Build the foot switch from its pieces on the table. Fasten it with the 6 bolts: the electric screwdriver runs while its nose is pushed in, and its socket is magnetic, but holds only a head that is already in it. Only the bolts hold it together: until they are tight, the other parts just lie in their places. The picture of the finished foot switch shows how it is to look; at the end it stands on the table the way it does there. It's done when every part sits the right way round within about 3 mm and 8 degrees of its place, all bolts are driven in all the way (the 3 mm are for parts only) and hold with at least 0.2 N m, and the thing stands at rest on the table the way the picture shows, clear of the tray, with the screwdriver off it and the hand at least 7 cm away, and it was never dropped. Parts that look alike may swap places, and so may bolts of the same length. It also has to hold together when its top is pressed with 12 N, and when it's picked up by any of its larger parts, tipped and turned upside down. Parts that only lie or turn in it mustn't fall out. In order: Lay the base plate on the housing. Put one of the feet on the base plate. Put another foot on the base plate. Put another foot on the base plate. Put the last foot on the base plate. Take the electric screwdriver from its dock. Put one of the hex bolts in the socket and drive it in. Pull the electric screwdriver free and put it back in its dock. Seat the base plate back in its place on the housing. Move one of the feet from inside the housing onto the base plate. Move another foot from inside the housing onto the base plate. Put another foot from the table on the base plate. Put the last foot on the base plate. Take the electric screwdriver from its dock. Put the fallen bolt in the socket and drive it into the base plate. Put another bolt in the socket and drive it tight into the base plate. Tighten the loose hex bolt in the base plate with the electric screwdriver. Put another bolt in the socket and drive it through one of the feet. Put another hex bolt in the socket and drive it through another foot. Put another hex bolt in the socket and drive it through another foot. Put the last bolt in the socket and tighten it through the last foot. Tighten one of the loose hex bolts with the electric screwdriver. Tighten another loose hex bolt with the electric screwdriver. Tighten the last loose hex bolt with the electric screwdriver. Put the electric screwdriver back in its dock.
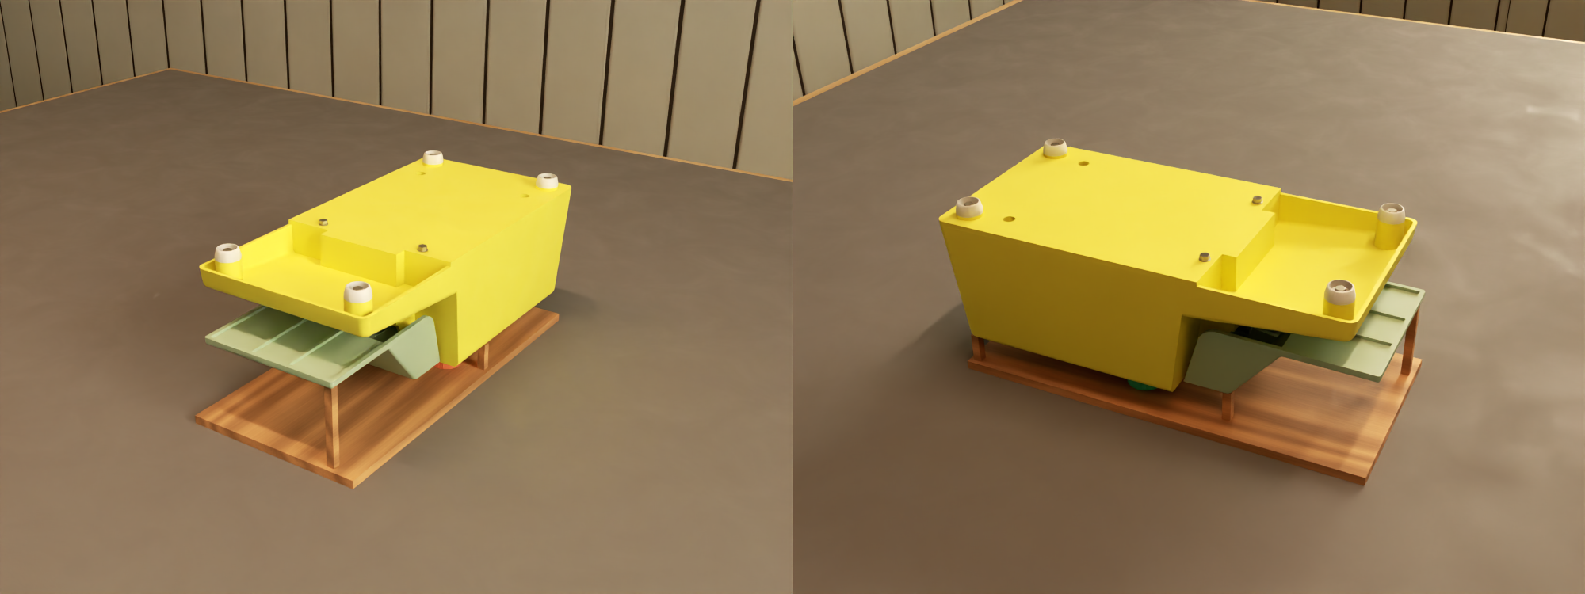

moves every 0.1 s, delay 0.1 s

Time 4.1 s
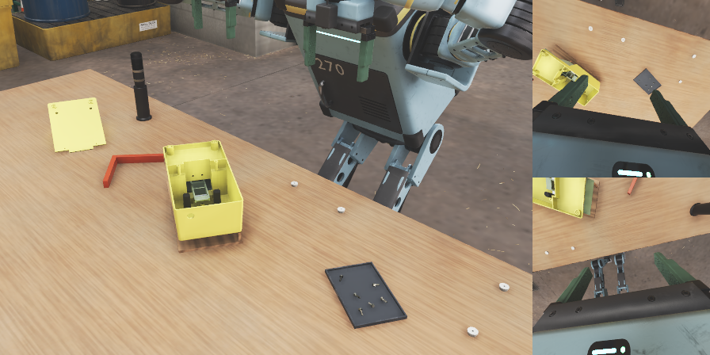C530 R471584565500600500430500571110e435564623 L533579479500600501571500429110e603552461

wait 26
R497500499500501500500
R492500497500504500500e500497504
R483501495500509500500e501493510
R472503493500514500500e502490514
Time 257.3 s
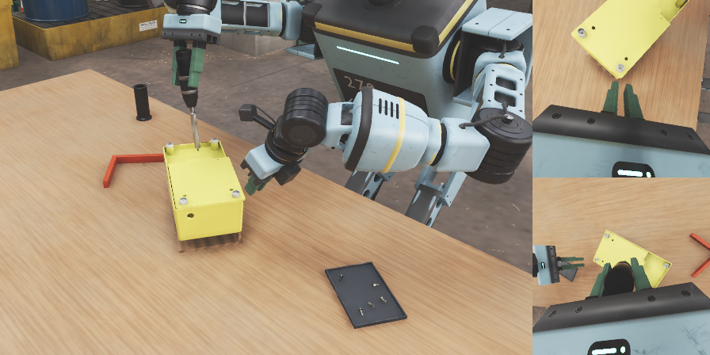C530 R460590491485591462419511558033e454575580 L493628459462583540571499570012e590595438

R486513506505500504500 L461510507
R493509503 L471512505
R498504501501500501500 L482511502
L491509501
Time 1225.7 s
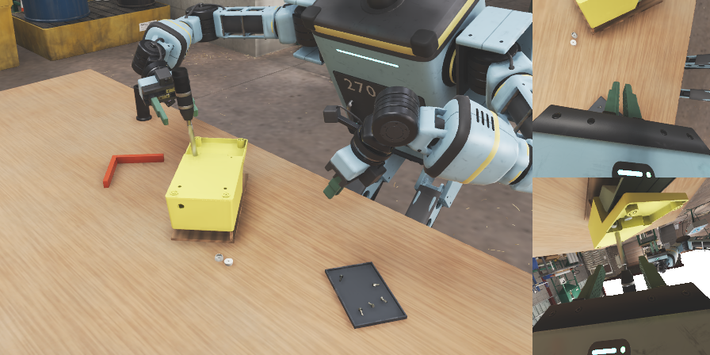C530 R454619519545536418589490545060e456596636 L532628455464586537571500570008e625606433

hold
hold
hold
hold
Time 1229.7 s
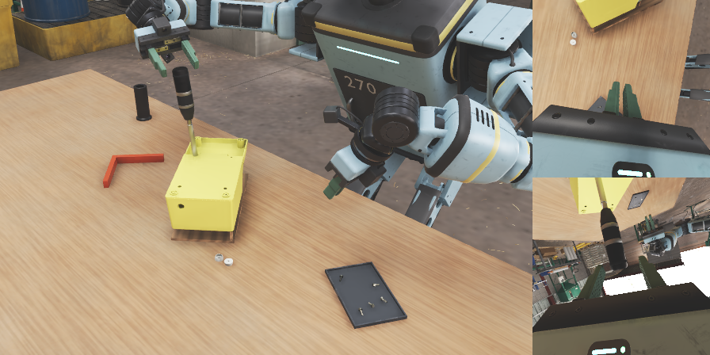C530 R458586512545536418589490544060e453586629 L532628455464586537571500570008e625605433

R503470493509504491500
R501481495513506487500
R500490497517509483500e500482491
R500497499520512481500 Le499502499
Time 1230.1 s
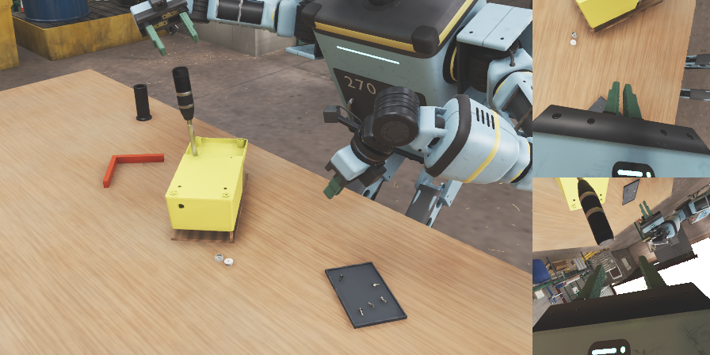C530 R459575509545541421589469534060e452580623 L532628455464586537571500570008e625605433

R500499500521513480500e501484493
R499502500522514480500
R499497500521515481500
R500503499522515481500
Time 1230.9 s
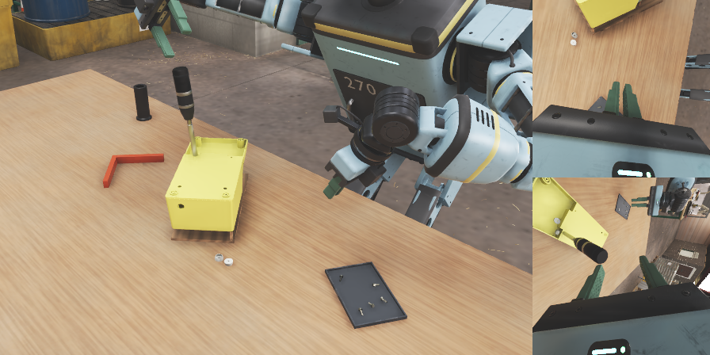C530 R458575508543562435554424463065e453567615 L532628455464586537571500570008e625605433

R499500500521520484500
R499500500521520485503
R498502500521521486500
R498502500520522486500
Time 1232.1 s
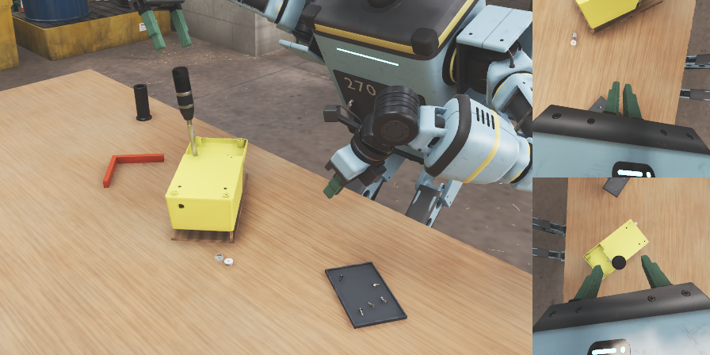C530 R456576509534586463443487419068e457553600 L532628455464586537571500570008e625605433

R498515503513519495500
R497524506509513497500
R496534509505508498500
R496537509503504499500
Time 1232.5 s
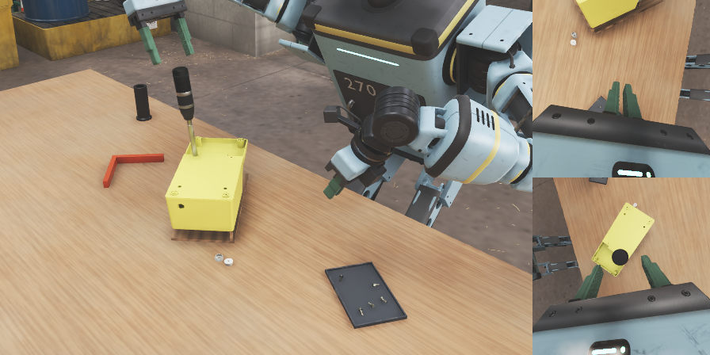C530 R455584510531590470425505434068e458552599 L532628455464586537571500570008e625605433

R496535508
R497527506
R498518504 L500500500
R499508502
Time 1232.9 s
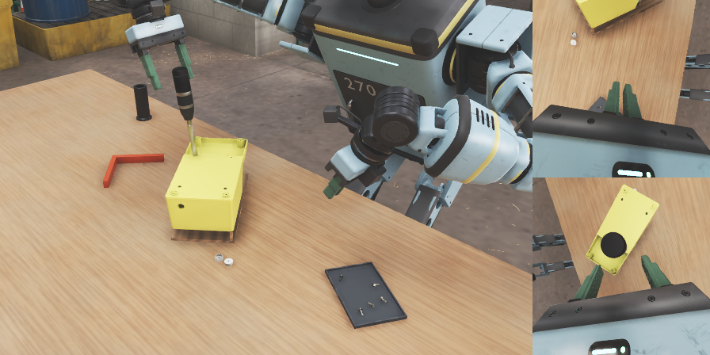C530 R453598514531591471423506436068e455558603 L532628455464586537571500570008e625605433

R500503501
hold
hold
hold
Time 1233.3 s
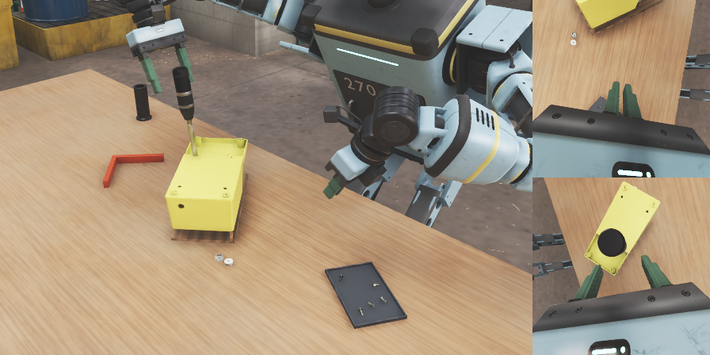C530 R453599514531591471423506436068e455559604 L532628455464586537571500570008e625605433

hold
hold
hold
hold
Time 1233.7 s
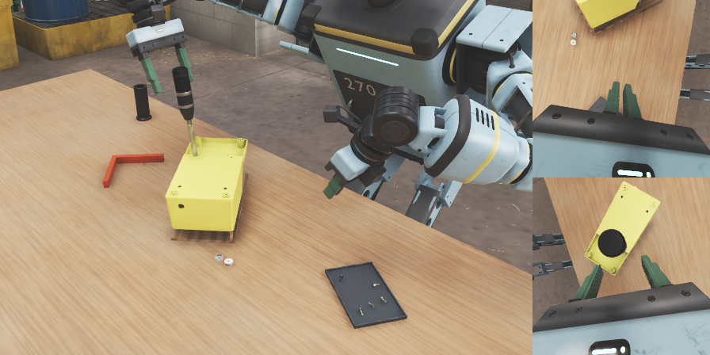C530 R453599514531591471423506436068e455559604 L532628455464586537571500570008e625605433

hold
hold
hold
hold
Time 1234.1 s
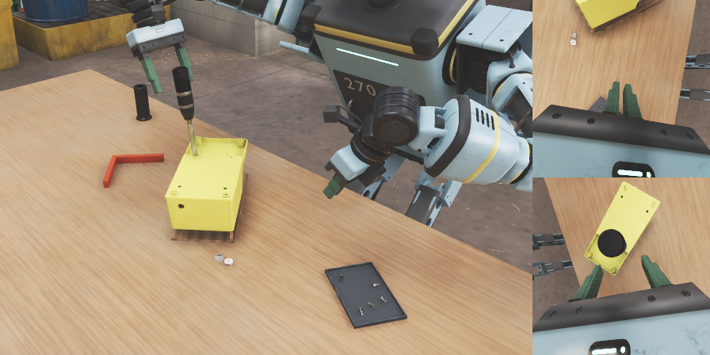C530 R453599514531591471423506436068e455559604 L532628455464586537571500570008e625605433

hold
hold
hold
hold
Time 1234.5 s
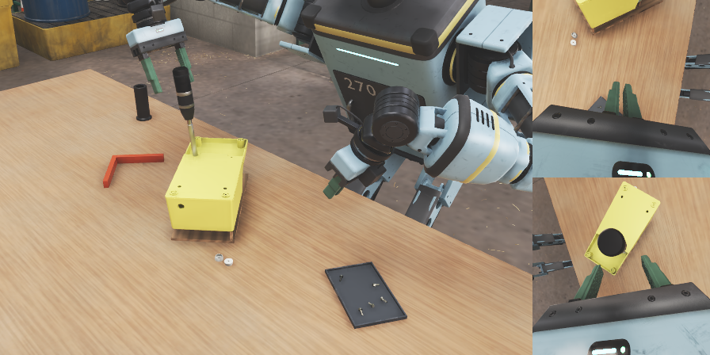C530 R453599514531591471423506436068e455559604 L532628455464586537571500570008e625605433

hold
hold
hold
hold
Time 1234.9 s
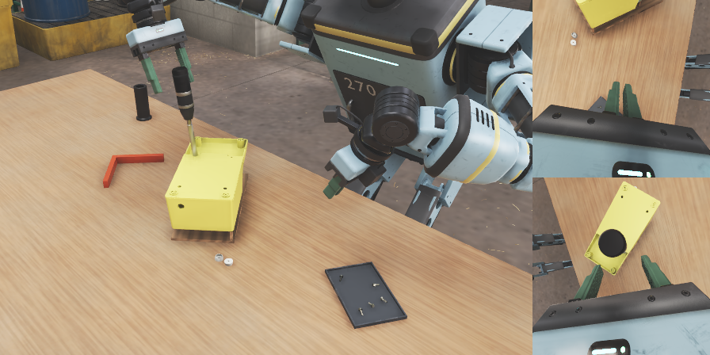C530 R453599514531591471423506436068e455559604 L532628455464586537571500570008e625605433

hold
hold
hold
hold
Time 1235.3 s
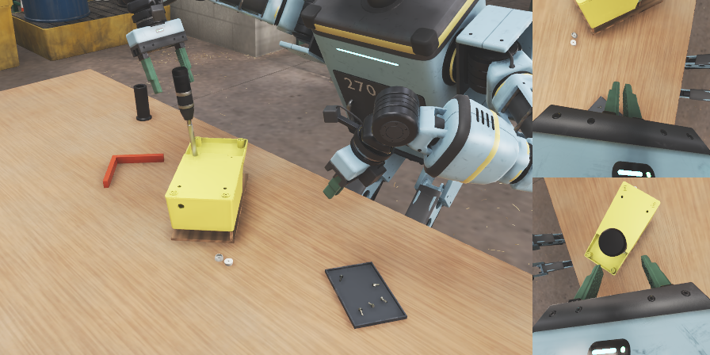C530 R453599514531591471423506436068e455559604 L532628455464586537571500570008e625605433

hold
hold
hold
hold
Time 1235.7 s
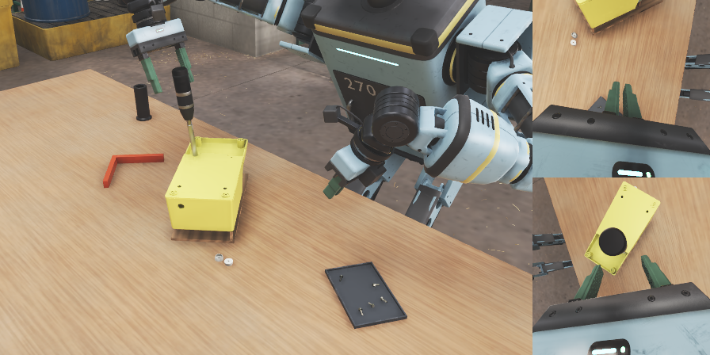C530 R453599514531591471423506436068e455559604 L532628455464586537571500570008e625605433

hold
hold
hold
hold
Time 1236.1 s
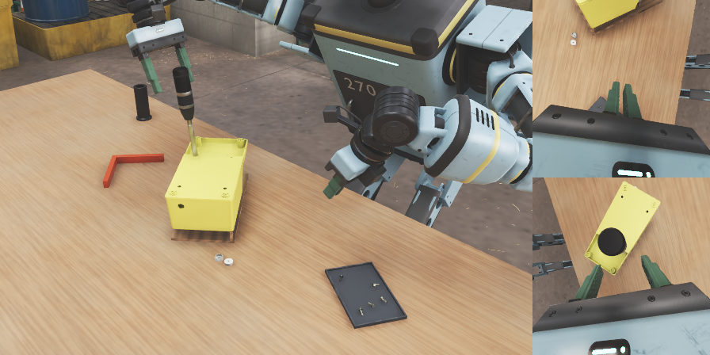C530 R453599514531591471423506436068e455559604 L532628455464586537571500570008e625605433

hold
hold
hold
hold
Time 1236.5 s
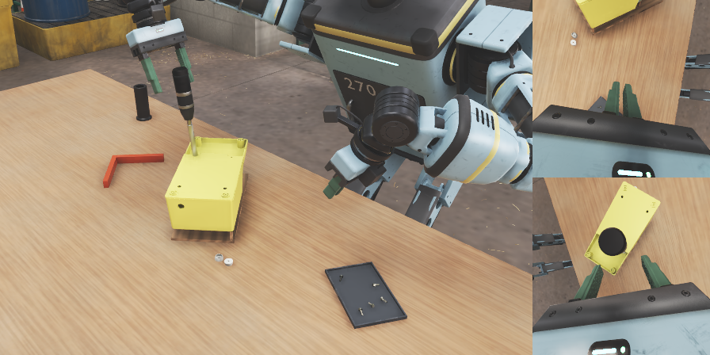C530 R453599514531591471423506436068e455559604 L532628455464586537571500570008e625605433

hold
hold
hold
hold
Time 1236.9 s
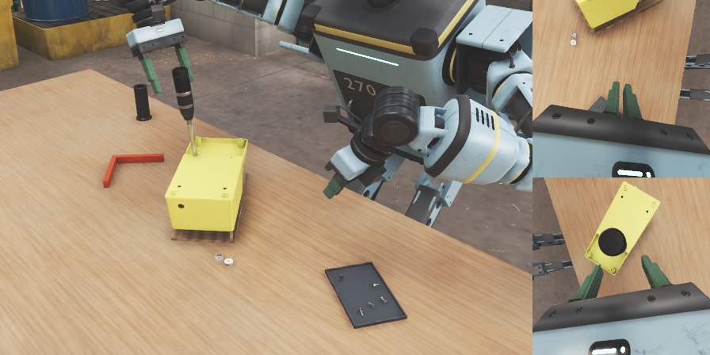C530 R453599514531591471423506436068e455559604 L532628455464586537571500570008e625605433

hold
hold
hold
hold
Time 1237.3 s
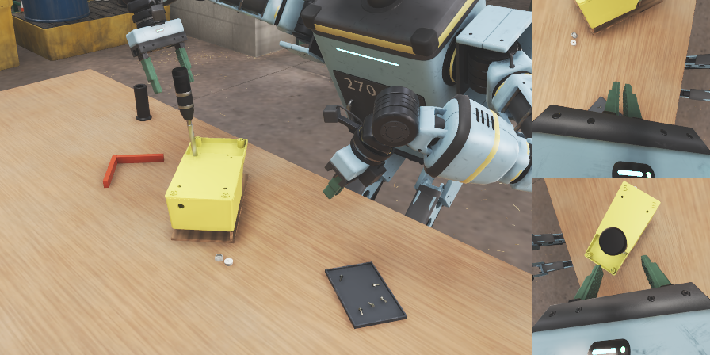C530 R453599514531591471423506436068e455559604 L532628455464586537571500570008e625605433

hold
hold
hold
hold
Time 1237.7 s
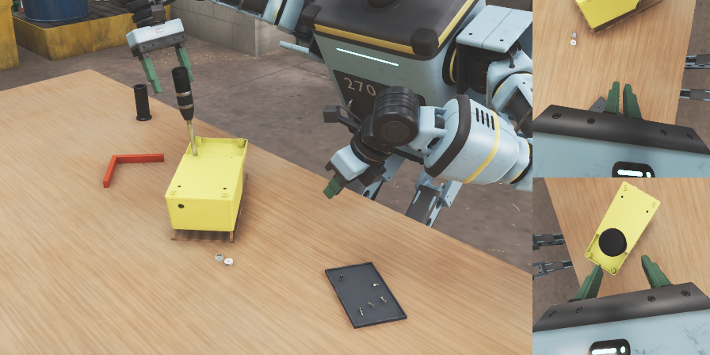C530 R453599514531591471423506436068e455559604 L532628455464586537571500570008e625605433

hold
hold
hold
hold
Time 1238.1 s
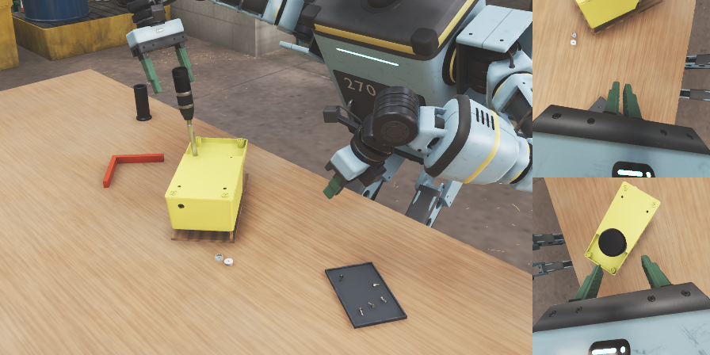C530 R453599514531591471423506436068e455559604 L532628455464586537571500570008e625605433

hold
hold
hold
hold
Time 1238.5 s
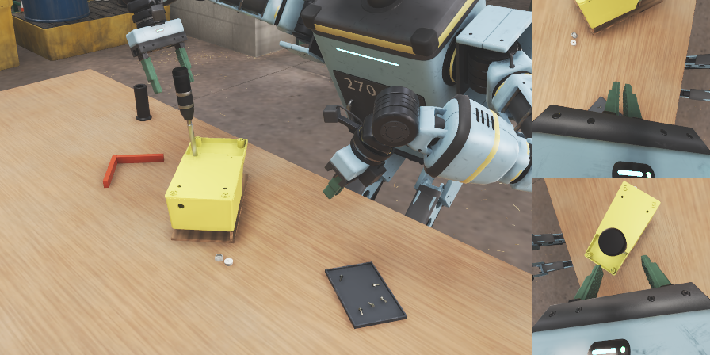C530 R453599514531591471423506436068e455559604 L532628455464586537571500570008e625605433

hold
R501500499
R503501497500502500500
R506503494500504500500
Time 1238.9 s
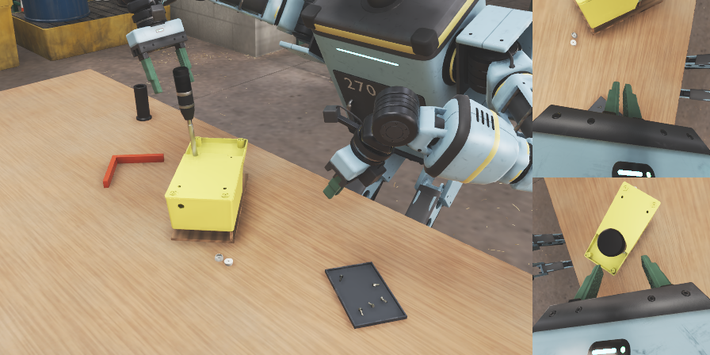C530 R454599514531590471423506437068e455558604 L532628455464586537571500570008e625605433

R510505491500507500500
R512506489500507500500
R511505488500506500500
R509505488
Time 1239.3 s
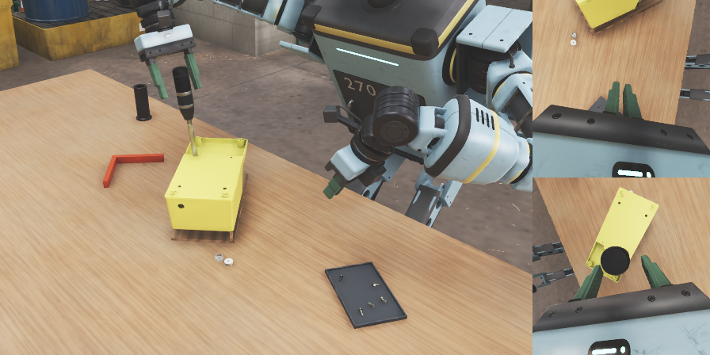C530 R458601510528591468418506444068e455558603 L532628455464586537571500570008e625605433

R508505490
R506504492
R504502494
R502501496
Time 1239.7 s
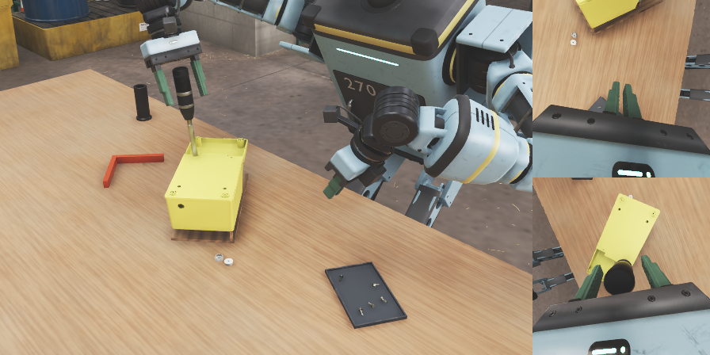C530 R461603506528591468417506445068e455558600 L532628455464586537571500570008e625605433

hold
hold
hold
hold
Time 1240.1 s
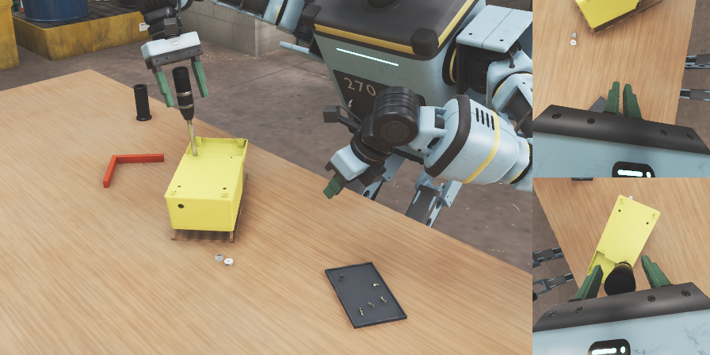C530 R461604505528591468417506445068e455558599 L532628455464586537571500570008e625605433

hold
hold
hold
R500500500500501500500
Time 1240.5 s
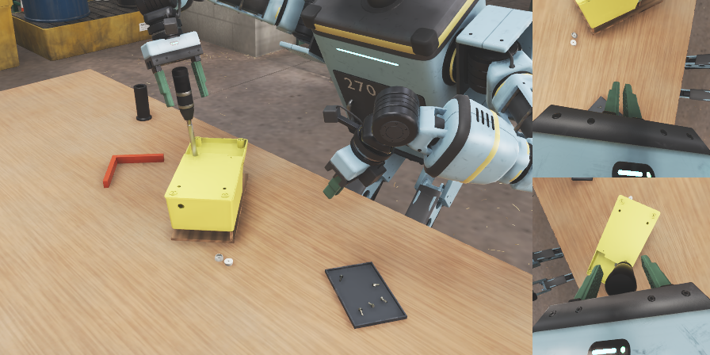C530 R461603505528590468417506445068e455558599 L532628455464586537571500570008e625605433

hold
hold
hold
hold
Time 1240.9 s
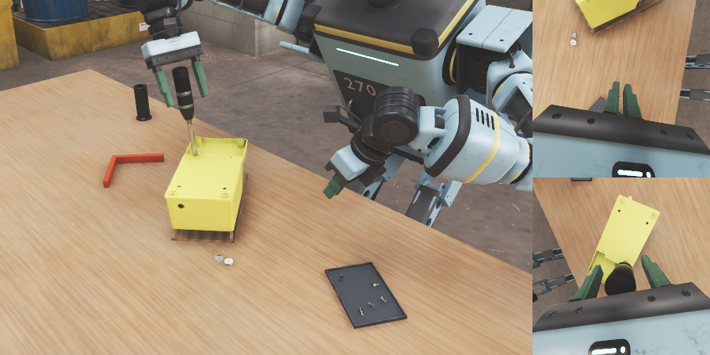C530 R461603505528590468416506446068e455558599 L532628455464586537571500570008e625605433

hold
hold
hold
hold
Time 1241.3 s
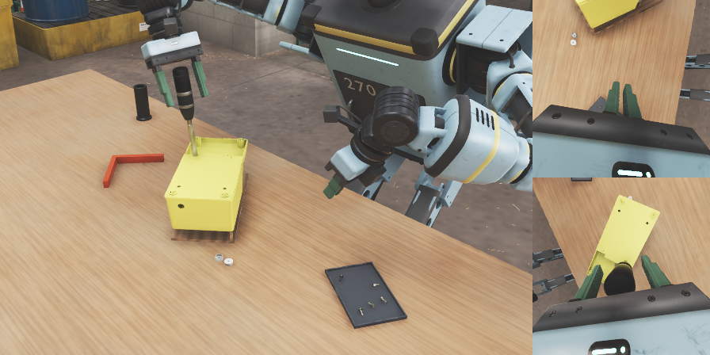C530 R461603505528590468416506446068e455558599 L532628455464586537571500570008e625605433

hold
hold
hold
hold
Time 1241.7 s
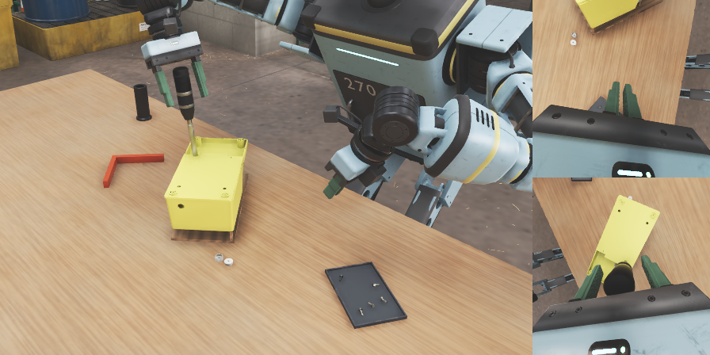C530 R461603505528590468416506446068e455558599 L532628455464586537571500570008e625605433

hold
hold
hold
hold
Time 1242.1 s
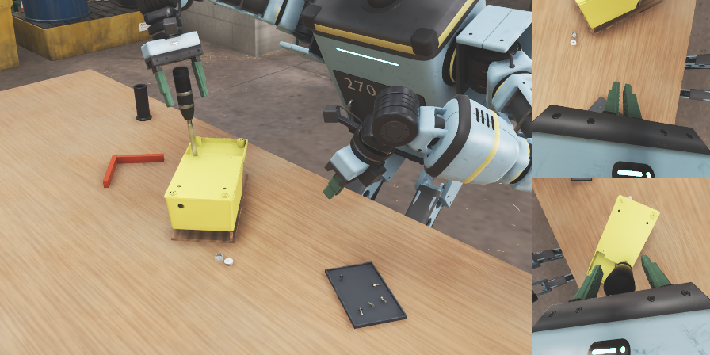C530 R461603505528590468416506446068e455558599 L532628455464586537571500570008e625605433

hold
hold
hold
hold
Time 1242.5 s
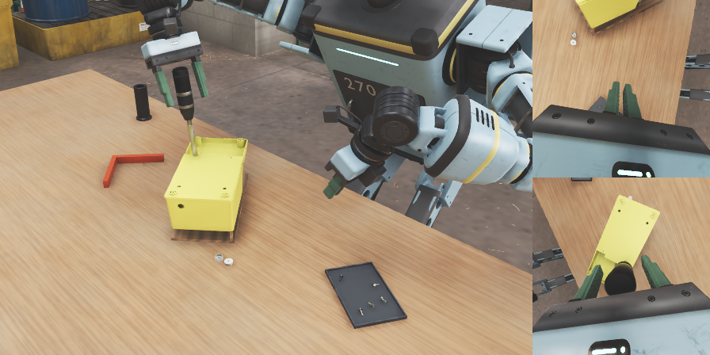C530 R461603505528590468416506446068e455558599 L532628455464586537571500570008e625605433

hold
hold
hold
hold
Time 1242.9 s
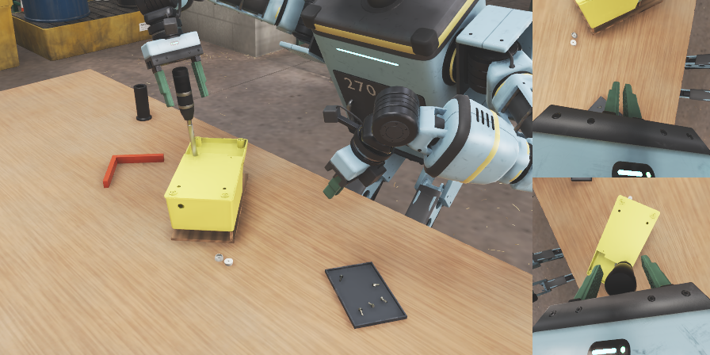C530 R461603505528590468416506446068e455558599 L532628455464586537571500570008e625605433

hold
hold
hold
R499501500500500501460
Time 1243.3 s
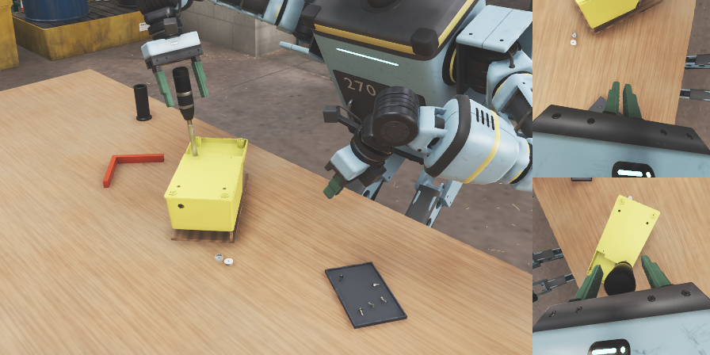C530 R461603505528590468416506446068e455558599 L532628455464586537571500570008e625605433

R499501500500500501460
R500500500500500500460
R500500500500500500460
R500500499500500500468
